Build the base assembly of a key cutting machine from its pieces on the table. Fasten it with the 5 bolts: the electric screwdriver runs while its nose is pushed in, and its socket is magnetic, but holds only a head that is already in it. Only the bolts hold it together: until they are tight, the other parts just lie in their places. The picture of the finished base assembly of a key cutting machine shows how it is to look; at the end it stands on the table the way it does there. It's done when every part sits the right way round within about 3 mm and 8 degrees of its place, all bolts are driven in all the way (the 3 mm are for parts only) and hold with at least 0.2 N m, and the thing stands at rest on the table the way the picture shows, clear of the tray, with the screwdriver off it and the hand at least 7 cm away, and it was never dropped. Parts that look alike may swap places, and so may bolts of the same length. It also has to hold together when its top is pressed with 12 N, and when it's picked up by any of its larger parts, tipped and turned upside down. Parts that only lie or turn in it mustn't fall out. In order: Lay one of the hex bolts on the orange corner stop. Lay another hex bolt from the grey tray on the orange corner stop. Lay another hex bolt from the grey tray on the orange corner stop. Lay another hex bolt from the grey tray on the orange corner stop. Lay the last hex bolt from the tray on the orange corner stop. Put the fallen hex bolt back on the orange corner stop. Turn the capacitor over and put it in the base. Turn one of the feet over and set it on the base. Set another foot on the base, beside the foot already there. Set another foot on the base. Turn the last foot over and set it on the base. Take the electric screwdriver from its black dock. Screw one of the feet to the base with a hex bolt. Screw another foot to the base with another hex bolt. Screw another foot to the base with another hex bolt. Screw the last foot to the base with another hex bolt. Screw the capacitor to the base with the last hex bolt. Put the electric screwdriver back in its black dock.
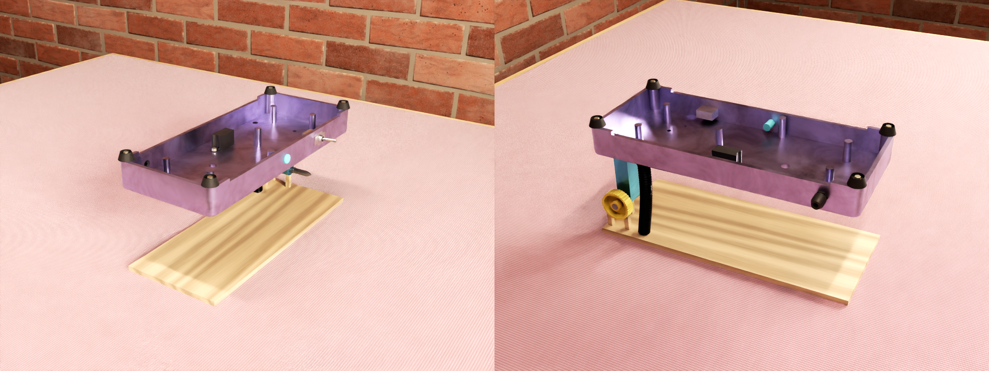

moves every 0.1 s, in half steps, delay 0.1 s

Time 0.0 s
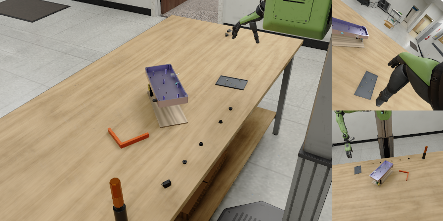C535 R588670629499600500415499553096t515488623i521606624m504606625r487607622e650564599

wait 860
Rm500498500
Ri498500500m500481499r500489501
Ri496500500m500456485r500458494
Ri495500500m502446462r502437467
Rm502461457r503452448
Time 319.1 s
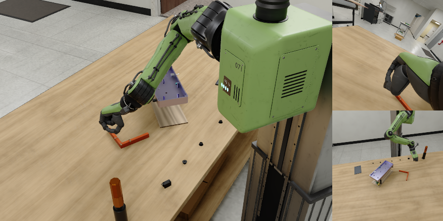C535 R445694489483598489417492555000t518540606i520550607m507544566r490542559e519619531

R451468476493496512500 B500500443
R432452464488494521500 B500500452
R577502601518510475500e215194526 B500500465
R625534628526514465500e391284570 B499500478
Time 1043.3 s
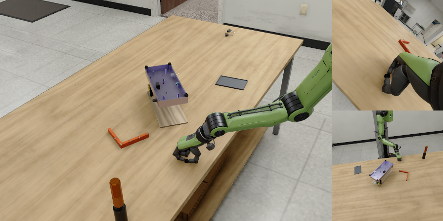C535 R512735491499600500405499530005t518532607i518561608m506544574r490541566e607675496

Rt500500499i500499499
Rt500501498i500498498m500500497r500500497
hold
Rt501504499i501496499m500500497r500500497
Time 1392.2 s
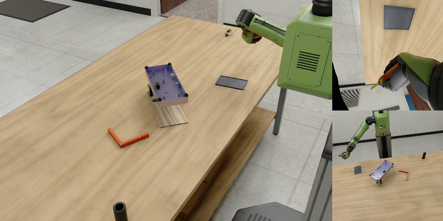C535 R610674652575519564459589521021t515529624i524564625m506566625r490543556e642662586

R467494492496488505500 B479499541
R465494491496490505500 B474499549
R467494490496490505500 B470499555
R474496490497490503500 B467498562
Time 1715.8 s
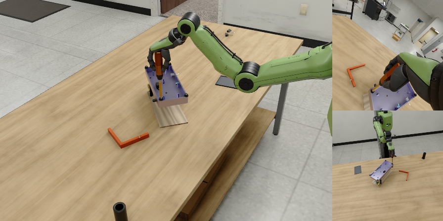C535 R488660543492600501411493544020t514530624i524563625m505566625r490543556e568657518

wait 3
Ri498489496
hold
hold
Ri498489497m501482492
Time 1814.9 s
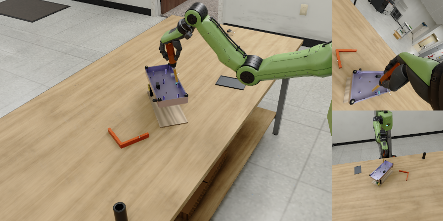C535 R502657562507598519407500537020t516530624i524564625m506567625r490543556e572656527

R570508558519490477500
R571510556518490475500
R572510559518490475500
R573512557518490475500
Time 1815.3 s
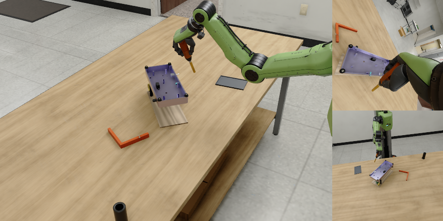C535 R518659576522592533405512530020t515530624i524564625m506567625r490543556e579658535

R573518555517490472500
R572524552517488472500
R571526550517488472500
R572526546515490471500
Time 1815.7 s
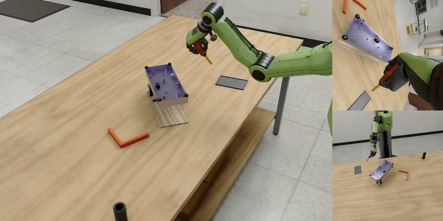C535 R534663589536580547407527524020t516530624i524564625m506567625r490543556e588662543

R569528543515490471500
R568530540515488471500
R570532537514488469500
R568530534514488469500
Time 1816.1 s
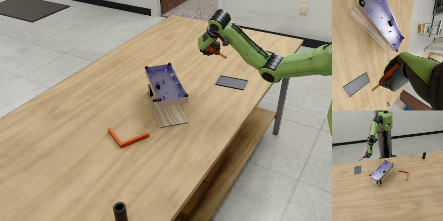C535 R549669599547565559413545520020t516530624i524564625m506567625r490543556e599666548

R567528533513488471500
R564526530513488471500
R562522527511488470500
R557516524510488472500
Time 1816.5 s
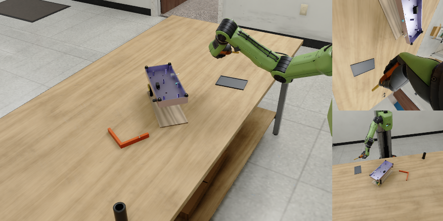C535 R562674606554549569422560518020t516531624i524564625m506567625r490543556e612670552

R552512521510490474500
R542508518509490476500
R535504515508490479500
R528502510506492483500
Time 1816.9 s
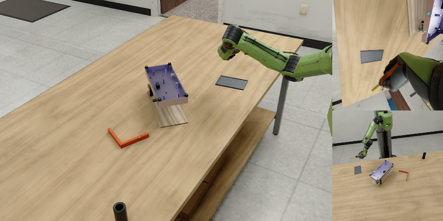C535 R574677612555531577435575517020t516531624i524564625m506567625r490543556e623671555

R523500506503494486500
R514500503501498492500
R506500500501500496500
hold
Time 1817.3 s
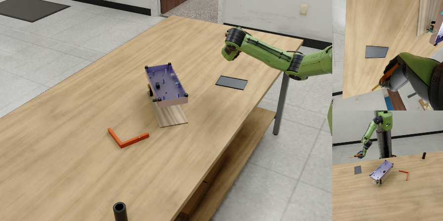C535 R578677614555524580441579516020t516531624i524564625m506567625r490543556e628670557

hold
hold
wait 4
R495498496500498500500 B499500506
R486496491499496502500 B497500516
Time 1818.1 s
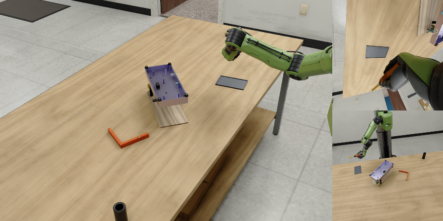C535 R578677614555524580442580516020t516531624i524564625m506567625r490543556e628670557

R474496484497492503500 B495500529
R463496478497488503500 B494500539
R460496475496486505500 B492500549
R463496473497486503500 B490499558
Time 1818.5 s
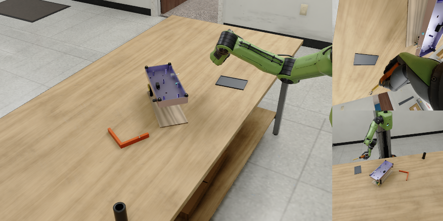C535 R558677602540527587438578504020t516531624i524564625m506567625r490543556e618672553

R467496473495488502500t501527489 B489499565
R473494475497490503500 B488499569
R478496479497492501500 B487499574
R485498484497492501500 B487499577
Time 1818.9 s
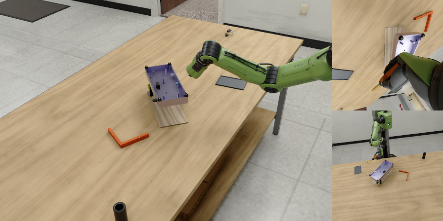C535 R530677578516531594438577485020t515531624i524564625m506567625r490543556e598674540

R490498486 B487499578
R495498492499496502500 B487499576
R501498498500500500500 B488499573
R506498507 B489499568
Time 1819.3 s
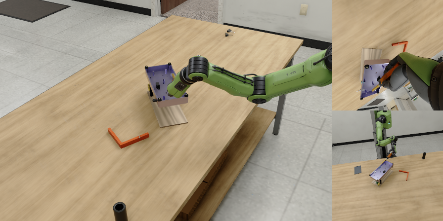C535 R503677539487532594445576466020t515531624i524563625m506567625r490543556e581675524

R508498514502504501500 B490499561
R509500521504506501500 B491499554
R513500528504508500500 B492499545
R513498533504510500500 B494500535
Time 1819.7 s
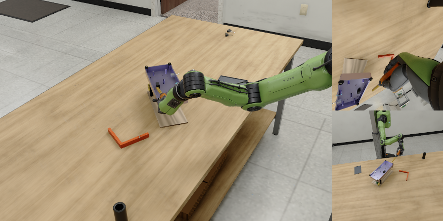C535 R493677515474530592450577460020t515531624i524563625m506567625r490543556e572674511

R514500537504512500500 B496500524
R514500542506514500500 B498500513
R513500541506514502500 B499500509
R508498524 B498500519
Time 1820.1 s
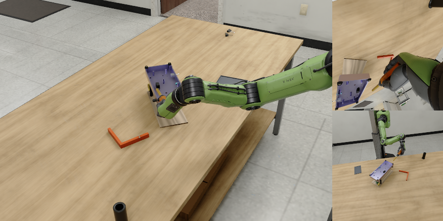C535 R494677513477526594449579465020t515531624i524563625m506567625r490543556e570672510

R498498489498496499500 B497500537
R491496456494488498500 B496500550
R490494452494486500500 B496500550
R496496475 B497500540
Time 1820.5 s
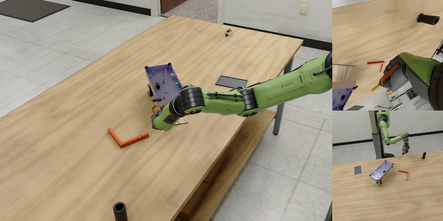C535 R487677490463528589455578456020t515531624i524563625m506567625r490543556e565672500

R503498514502502501500 B499500522
R506502547506512502500
R506502558507518503500
R507500543506514502500
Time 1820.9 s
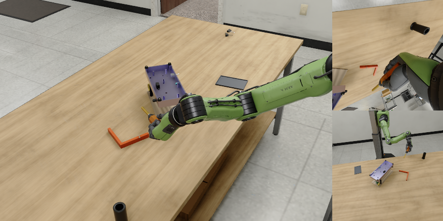C535 R486677485461526588455579457020t515531624i524563625m506567625r490543556e562672494

R505498521504508501500
R504498506
hold
R502498501i497488496
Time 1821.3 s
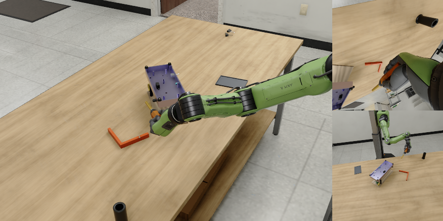C535 R487677489466524591453579462020t515531624i524563625m506567625r490543556e562670497

hold
hold
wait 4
R501502498
R497518497500496500500
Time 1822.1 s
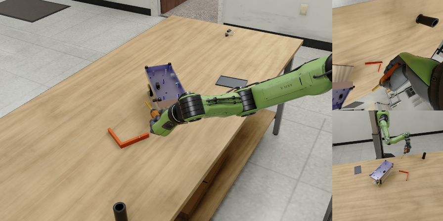C535 R487677490466524591453579462020t515531624i523564625m506567625r490543556e562670498

R495536496500492500500
R496552494499490502500
R496564494497490501500
R498574495498488499500
